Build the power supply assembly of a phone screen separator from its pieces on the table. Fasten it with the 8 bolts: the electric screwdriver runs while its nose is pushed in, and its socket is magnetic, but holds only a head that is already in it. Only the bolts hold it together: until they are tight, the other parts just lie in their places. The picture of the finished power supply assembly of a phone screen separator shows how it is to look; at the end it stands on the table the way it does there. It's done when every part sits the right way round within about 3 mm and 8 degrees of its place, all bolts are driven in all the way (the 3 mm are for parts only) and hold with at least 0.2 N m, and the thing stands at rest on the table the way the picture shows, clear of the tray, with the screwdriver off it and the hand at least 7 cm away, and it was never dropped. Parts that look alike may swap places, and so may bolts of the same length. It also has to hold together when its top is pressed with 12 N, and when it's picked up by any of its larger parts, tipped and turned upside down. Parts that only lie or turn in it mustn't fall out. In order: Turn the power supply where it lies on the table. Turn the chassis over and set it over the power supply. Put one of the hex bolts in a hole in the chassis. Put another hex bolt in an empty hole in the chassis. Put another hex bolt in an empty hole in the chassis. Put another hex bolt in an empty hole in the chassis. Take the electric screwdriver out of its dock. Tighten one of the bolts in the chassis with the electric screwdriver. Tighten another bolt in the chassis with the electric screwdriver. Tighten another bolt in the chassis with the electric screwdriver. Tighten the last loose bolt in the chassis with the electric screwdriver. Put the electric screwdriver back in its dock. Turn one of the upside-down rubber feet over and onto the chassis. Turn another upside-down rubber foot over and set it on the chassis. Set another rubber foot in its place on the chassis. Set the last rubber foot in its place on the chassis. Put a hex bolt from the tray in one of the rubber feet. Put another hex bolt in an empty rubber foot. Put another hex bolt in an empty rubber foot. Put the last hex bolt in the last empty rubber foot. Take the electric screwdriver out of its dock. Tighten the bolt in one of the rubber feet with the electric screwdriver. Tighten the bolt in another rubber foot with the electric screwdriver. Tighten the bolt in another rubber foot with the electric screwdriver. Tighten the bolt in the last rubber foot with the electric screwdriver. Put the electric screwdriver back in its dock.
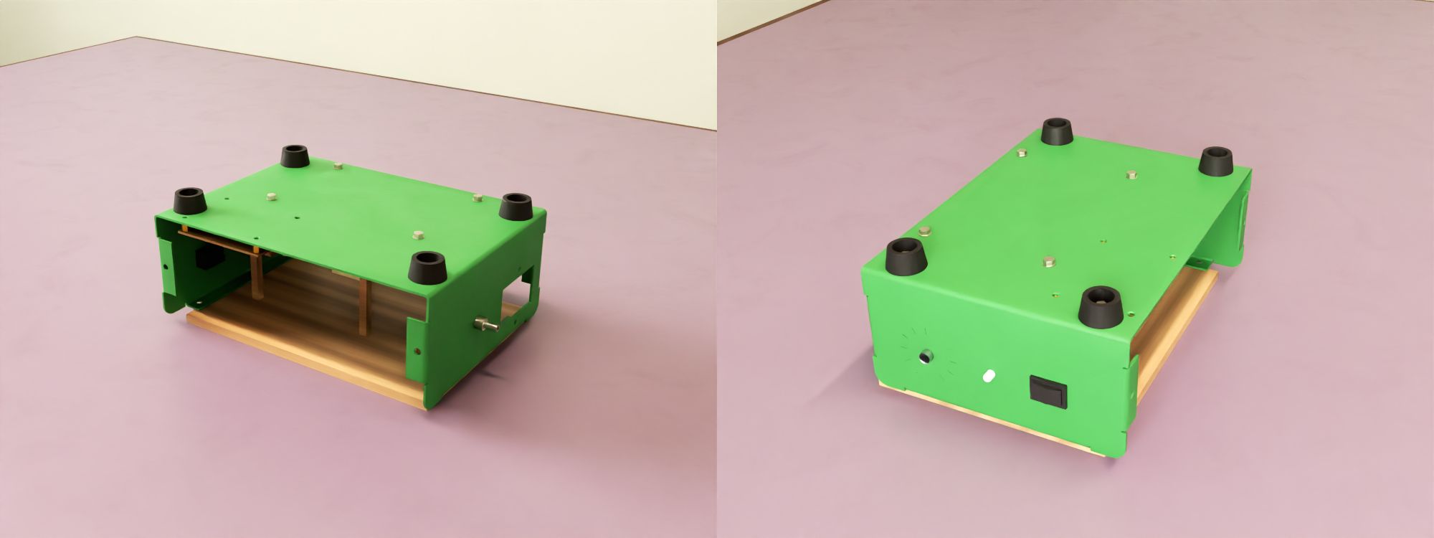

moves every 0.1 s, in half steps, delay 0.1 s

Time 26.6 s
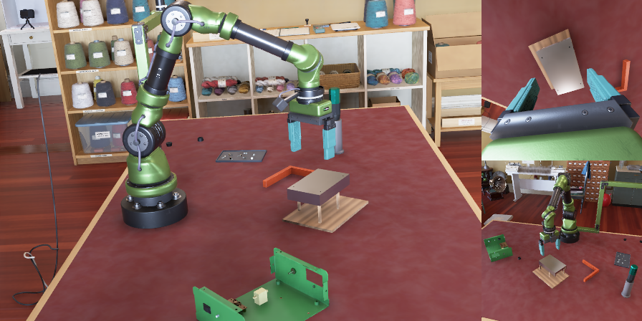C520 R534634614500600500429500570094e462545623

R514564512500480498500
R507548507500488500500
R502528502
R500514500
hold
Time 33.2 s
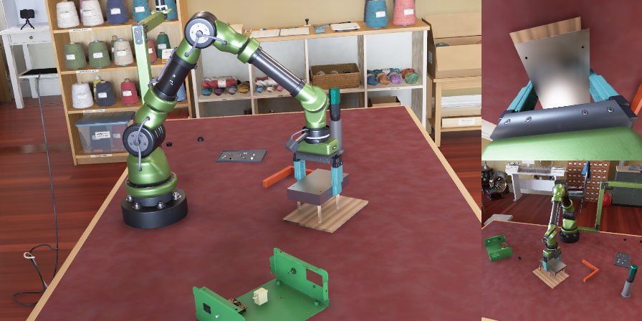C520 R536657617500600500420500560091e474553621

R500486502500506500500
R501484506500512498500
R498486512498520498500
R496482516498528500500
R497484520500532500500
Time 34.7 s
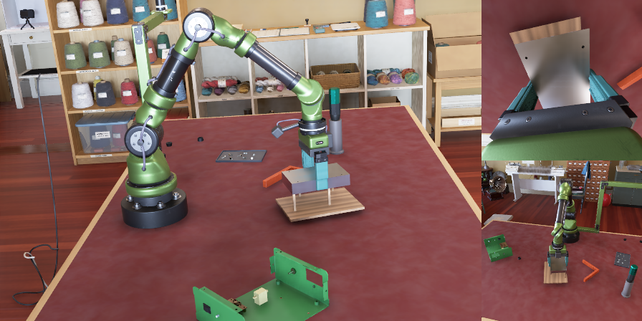C520 R535654625501600499482501598091e473551629

R504496501500532500500
R502496500500526500500
R502498500500520500500
R502500500500510500500
R502500498500504500500
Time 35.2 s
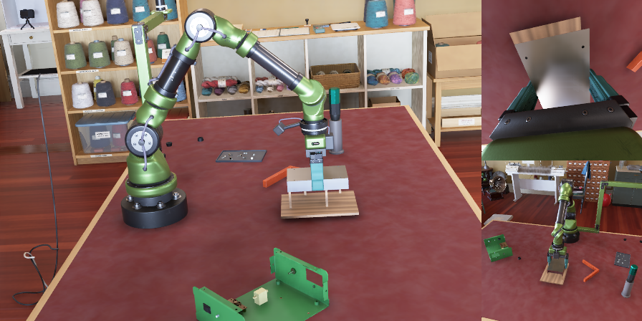C520 R537655625501600499509501600091e474551630

R500500498
R500500498
R500498500
R500496500
hold
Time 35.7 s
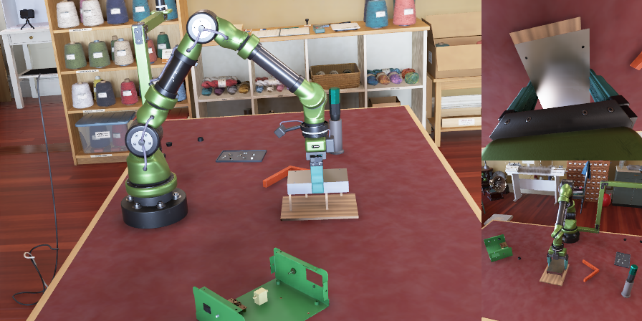C520 R537656625501600499511500599091e475552630

hold
hold
hold
hold
R500502500500500500514
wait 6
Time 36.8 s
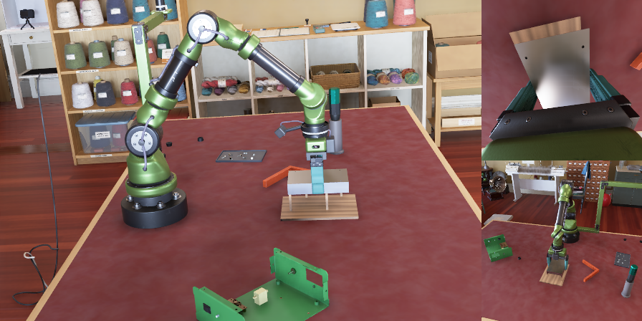C520 R537657625501600500511500599094e475552630

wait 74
R500496500
R500492500
R500484500
R502474500
R500462498
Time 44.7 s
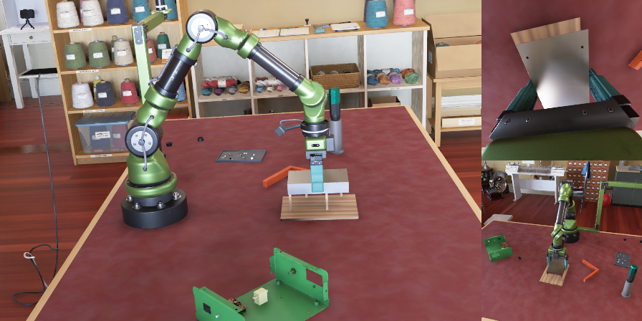C520 R537655625501600500511500599094e474552630

R497454491500498500488
R490454472500494500500
R481462453500490500471
R472470429500486500500
R469476412500482500477
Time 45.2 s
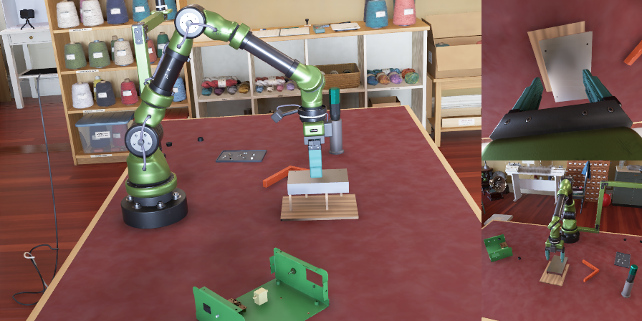C520 R535644620501600500507500600071e468548628

R464484403500480502500
R460490403500480502483
R460496403500480500500
R462498403500480500494
R462498403500480500500
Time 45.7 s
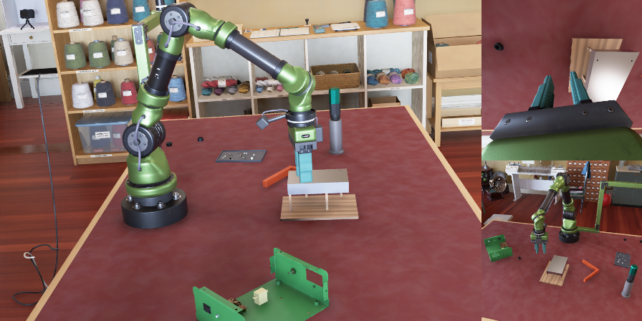C520 R526640597500600500491500600034e462546621

R462500403500480500500
R464504403498478500500
R464508405498478500500
R464512405498480500500
R462514407500480500500
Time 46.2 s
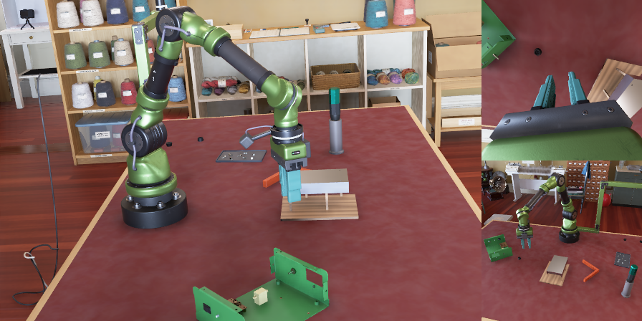C520 R517641571501600500472500596028e461547612

R462518407500480500500
R462520407500480500500
R462524407498480500500
R462526407498480500500
R464528405498480500500
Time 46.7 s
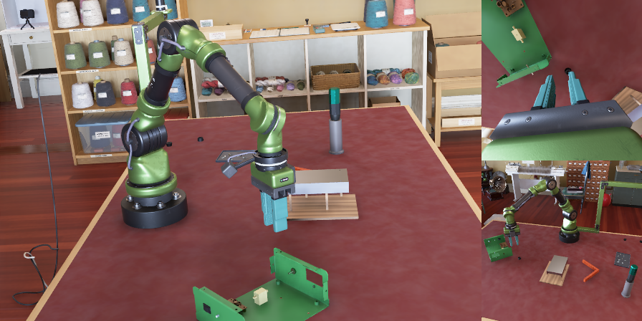C520 R505646544500600500453500588028e463553598

R466530408500480500500
R470536417500482500500
R474540429498484500500
R482538449498490500500
R488534470498494500500
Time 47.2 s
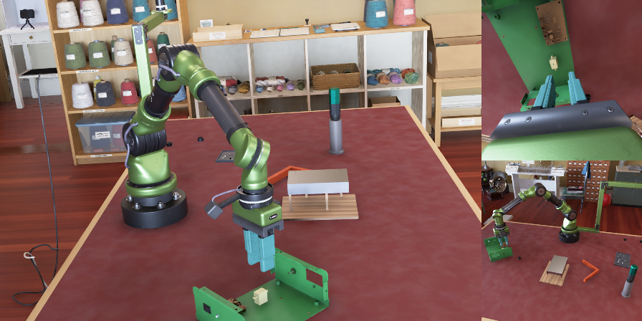C520 R497655521500600500439500579028e463564583

R494526487
R497516495
R500508500
hold
hold
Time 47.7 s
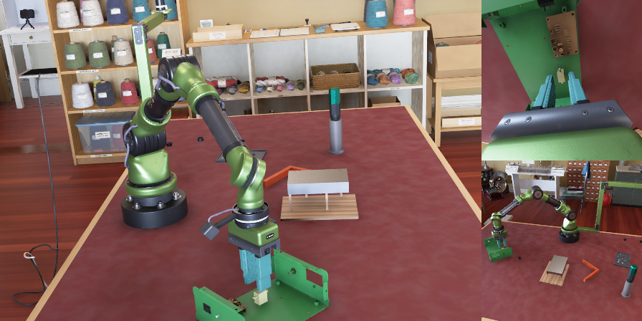C520 R495661517500600499437501577028e463568579

R500500500
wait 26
R500502500
R500506500
R502514500
R504520499
R502524498
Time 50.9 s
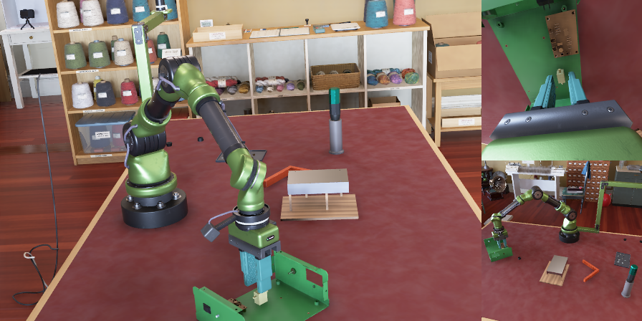C520 R495662517500600499437501578028e463569578

R502526500
R500524500
R500520500
R498514500
R500508500
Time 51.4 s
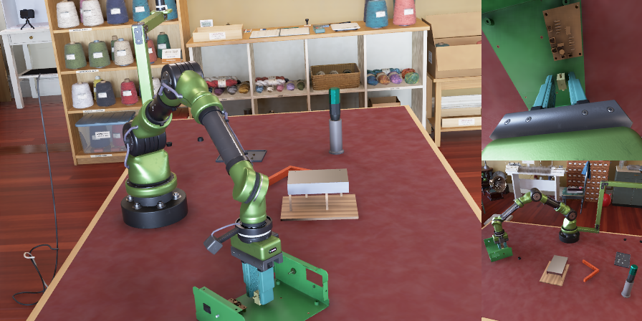C520 R496668517500600499437501577028e464572577

R500504500
hold
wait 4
R500500500500500500472
hold
hold
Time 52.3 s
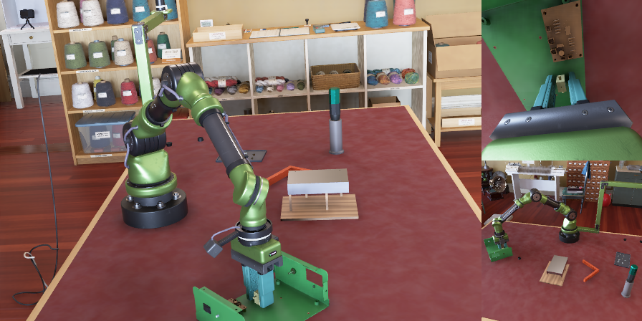C520 R496670517500600499437501577028e464572576

hold
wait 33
R500498500
R500492500
R502480502
R508462503502502498500
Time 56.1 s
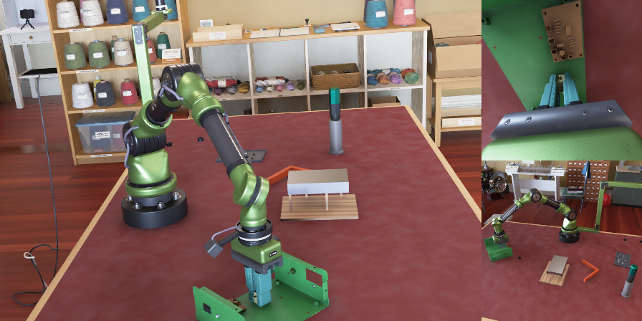C520 R495670517500600500437500577014e464572576

R520446513507508495500
R534442527513514492500
R554444547522522487500
R571450565531528484500
R582452573535532483500
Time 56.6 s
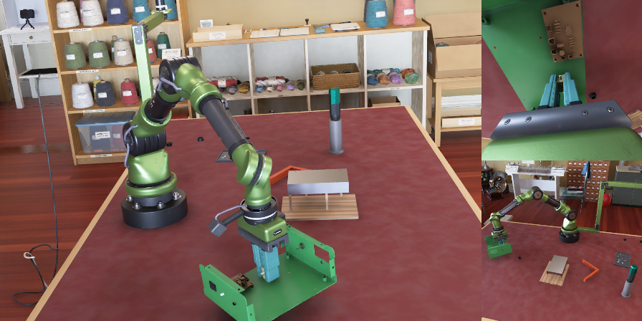C520 R502658523507599511445495583014e463569578

R584452575539532484500
R584454575543532486500
R582456573544532489500
R580460575548530491500
R578462575550530491500
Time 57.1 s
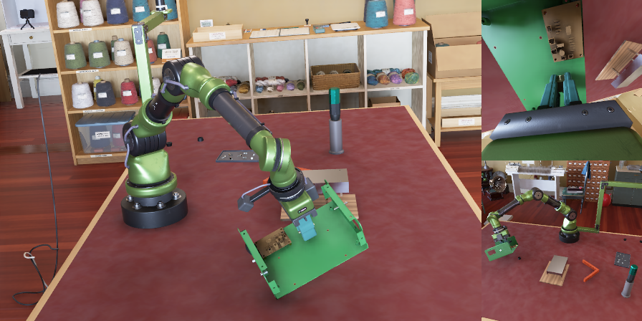C520 R524646543528587541470467589014e466570579

R576464572552528494500
R575464568551526496500
R572468561553524498500
R566474559555520500500
R561480552557518501500
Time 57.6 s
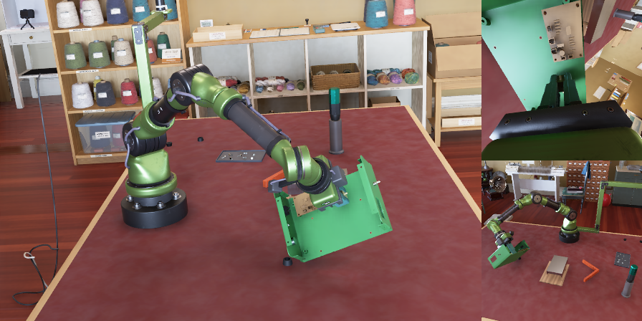C520 R544638562546558567488429569014e470575577

R559482549556516503500
R554488543558512503500
R549496538558510505500
R540508528552506504500
R533514521542504502500
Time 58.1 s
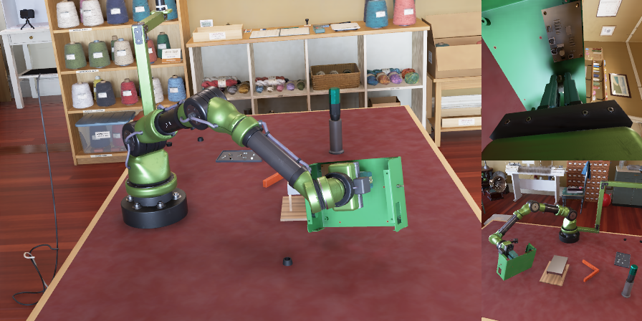C520 R559635575555519582498403525014e476588574

R522520514530502503500
R511524508518502503500
R504522503
R500514500
R500506498502500500500
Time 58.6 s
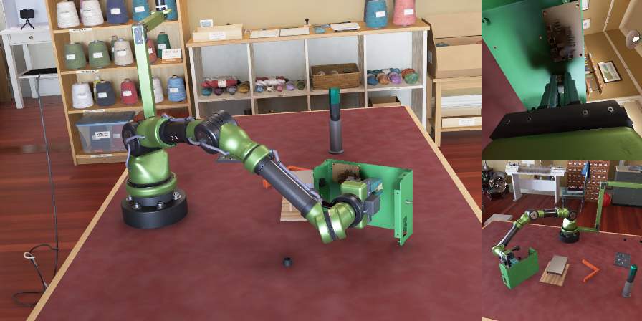C520 R565640579556501583500400501014e480600572

hold
R500498500
hold
hold
hold
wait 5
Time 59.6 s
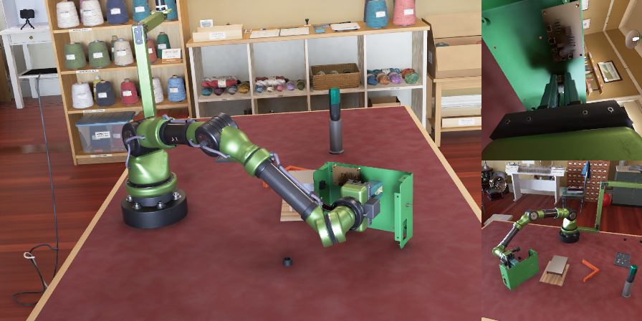C520 R565641578556501583500400501014e480601572

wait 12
R500498500
R500502500
R500504500
R500506500504500503500
R500506500
R500508500
R500508500
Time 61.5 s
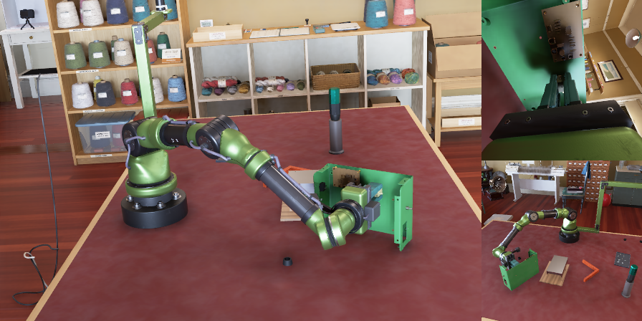C520 R565643578556500583501400500014e480603572

R500506500
R500502500
R500500500
hold
hold
R500500500
hold
hold
hold
R500502500500500500514
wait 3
